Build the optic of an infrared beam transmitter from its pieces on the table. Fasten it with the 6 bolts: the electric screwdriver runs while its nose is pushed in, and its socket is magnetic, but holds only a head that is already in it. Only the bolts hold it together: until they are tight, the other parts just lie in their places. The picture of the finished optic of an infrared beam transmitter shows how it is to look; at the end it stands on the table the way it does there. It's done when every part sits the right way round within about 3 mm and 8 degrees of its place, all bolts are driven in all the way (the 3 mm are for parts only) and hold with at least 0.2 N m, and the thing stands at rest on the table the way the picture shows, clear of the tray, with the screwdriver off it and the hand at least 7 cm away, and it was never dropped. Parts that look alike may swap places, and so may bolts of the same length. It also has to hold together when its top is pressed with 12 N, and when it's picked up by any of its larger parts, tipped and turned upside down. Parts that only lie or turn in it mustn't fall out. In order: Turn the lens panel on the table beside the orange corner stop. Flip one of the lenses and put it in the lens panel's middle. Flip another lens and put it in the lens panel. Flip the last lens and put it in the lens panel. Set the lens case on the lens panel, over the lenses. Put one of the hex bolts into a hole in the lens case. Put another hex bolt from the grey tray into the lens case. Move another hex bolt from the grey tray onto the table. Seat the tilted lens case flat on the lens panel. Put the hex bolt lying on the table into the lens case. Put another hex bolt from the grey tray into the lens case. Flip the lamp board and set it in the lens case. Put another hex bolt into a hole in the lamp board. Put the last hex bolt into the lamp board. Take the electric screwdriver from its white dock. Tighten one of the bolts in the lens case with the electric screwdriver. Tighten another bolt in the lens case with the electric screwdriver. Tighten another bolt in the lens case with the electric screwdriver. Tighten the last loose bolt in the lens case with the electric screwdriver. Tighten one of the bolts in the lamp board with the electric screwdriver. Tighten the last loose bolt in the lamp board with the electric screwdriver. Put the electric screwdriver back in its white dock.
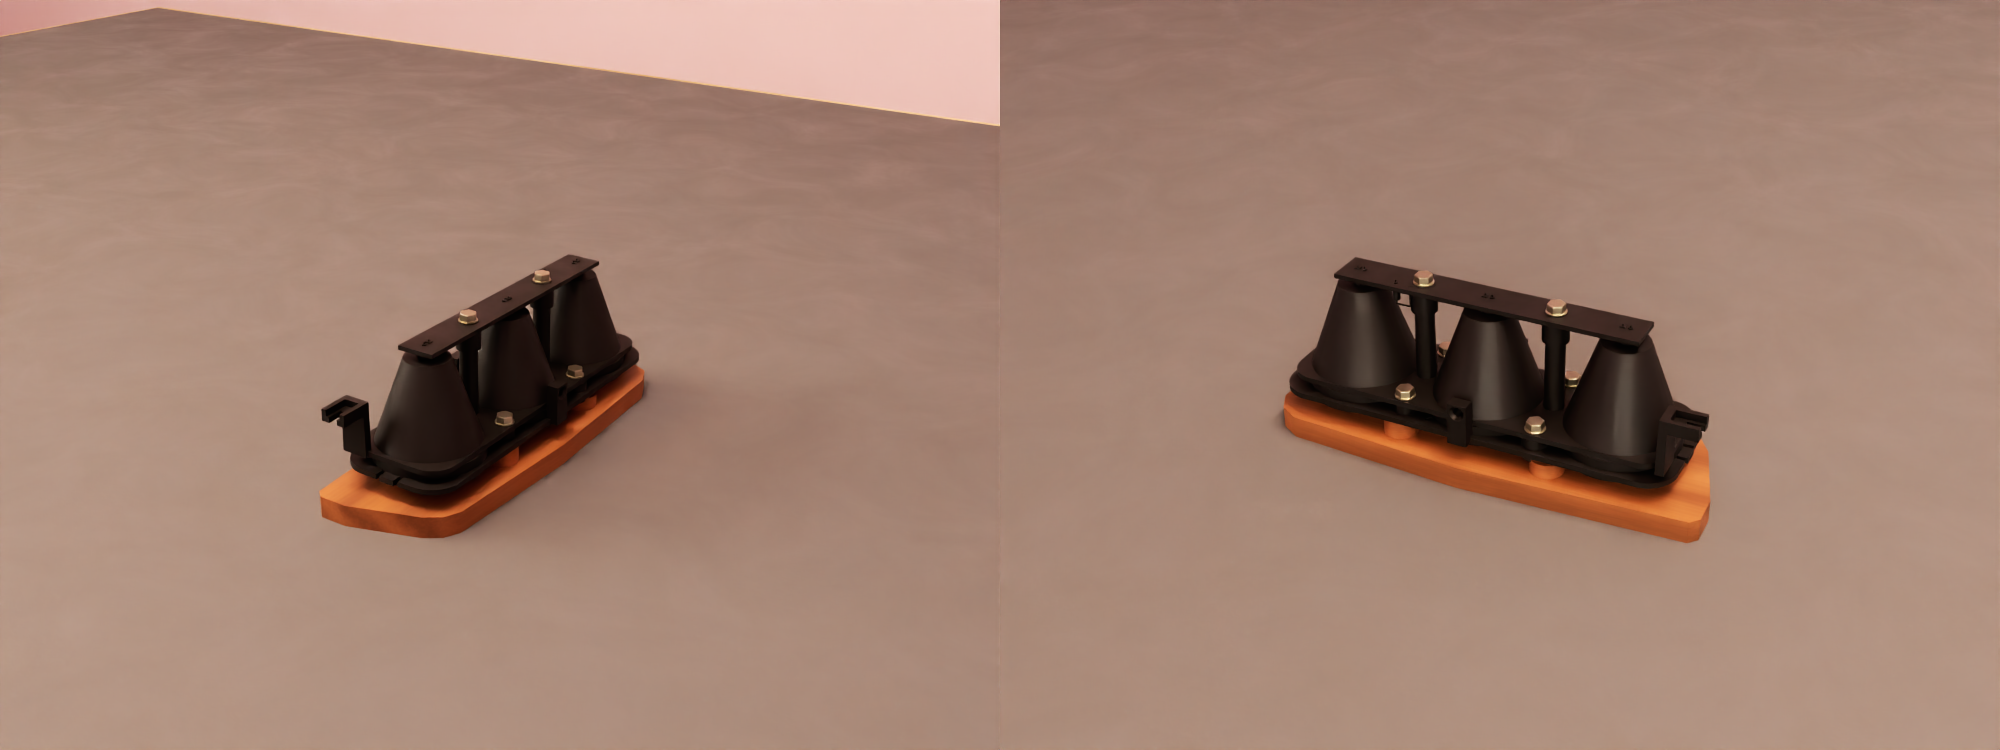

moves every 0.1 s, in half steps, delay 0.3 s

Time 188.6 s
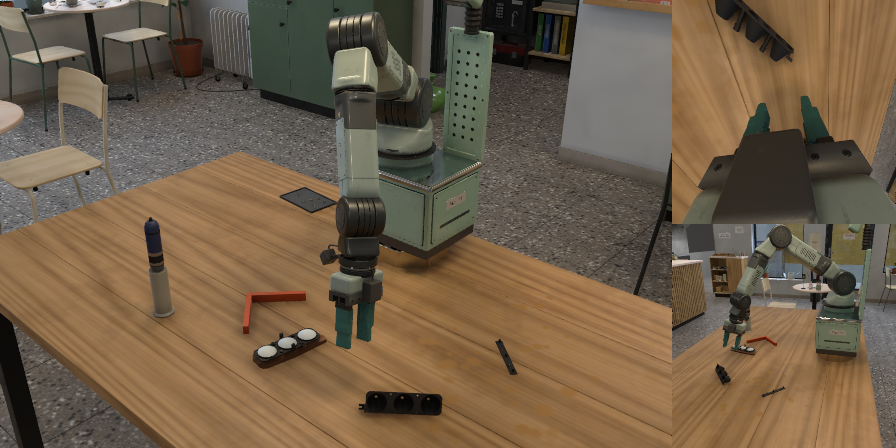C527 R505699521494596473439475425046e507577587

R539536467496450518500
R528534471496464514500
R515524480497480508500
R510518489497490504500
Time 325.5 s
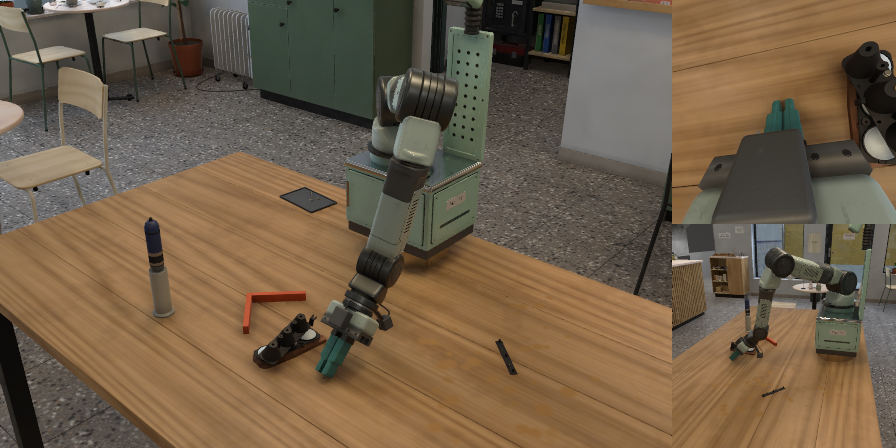C527 R489720527452572449427501569006e538600571

hold
R500502500
hold
hold
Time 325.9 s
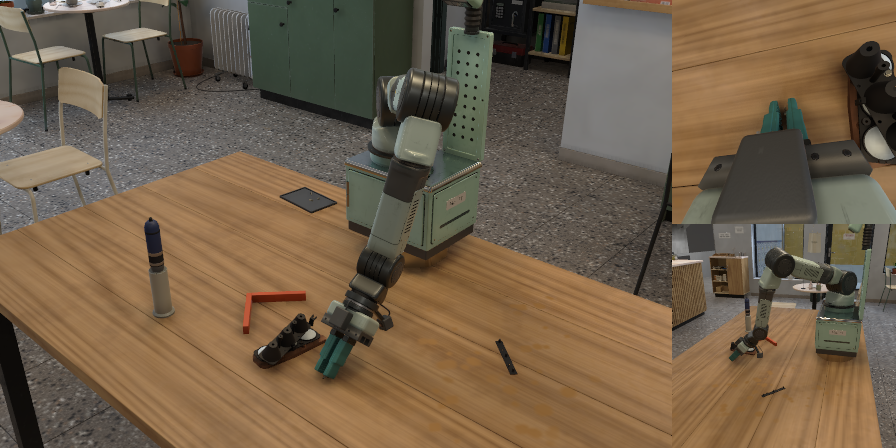C527 R490720527452572449427500569012e539600571

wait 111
R500500500
R500496502
R498486502504500497500
R496472503513500490500
R493458509527498479500
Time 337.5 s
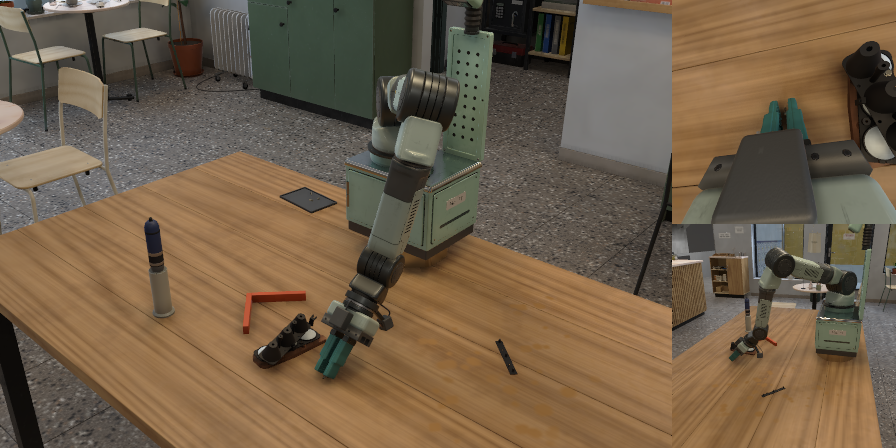C527 R490720527452572450427500569013e539600571

R489452519540496469500
R480444528551494465511
R472440543557492463500
R466440556557488467500
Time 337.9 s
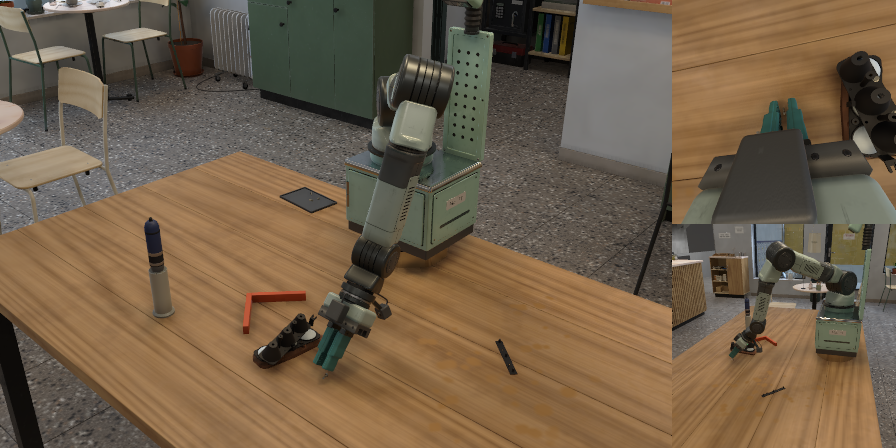C527 R489715528458580457427499568013e535592574

R463446566555486479500
R461458565552486489500
R466478558544490500500
R472496547536494505500
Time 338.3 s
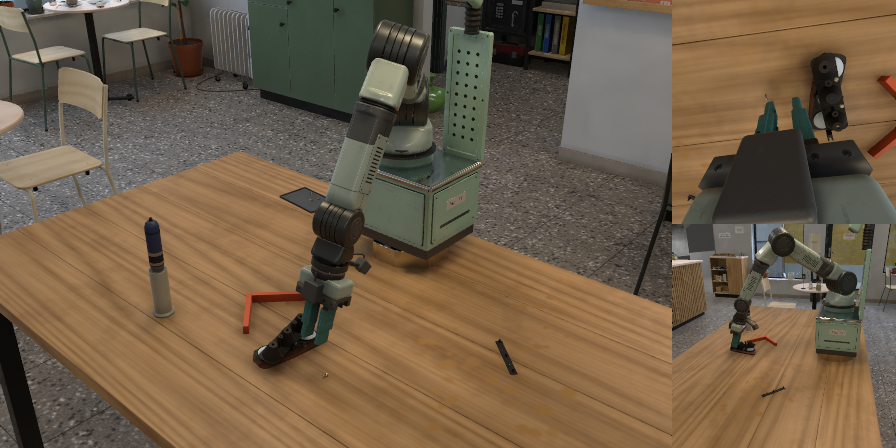C527 R484704536481598488422493563024e524580581

R482510530526496503500
R487518518516498502500
R493516509
R499512504
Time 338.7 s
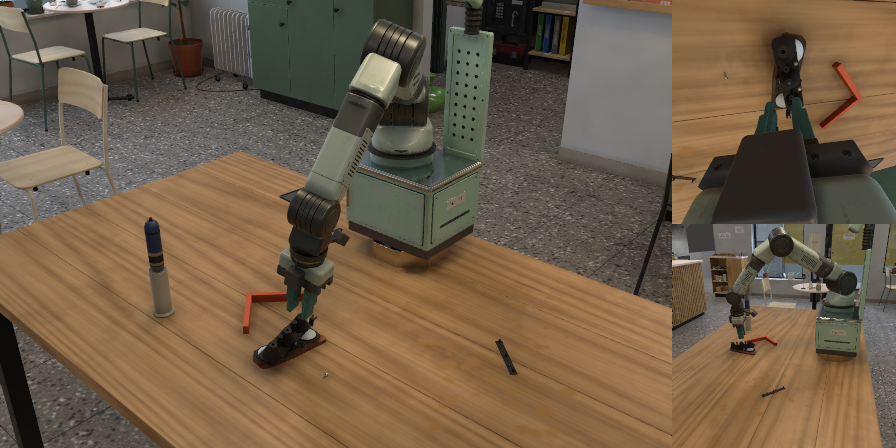C527 R477698548484597517418477552024e524582580

hold
R500502500
hold
hold
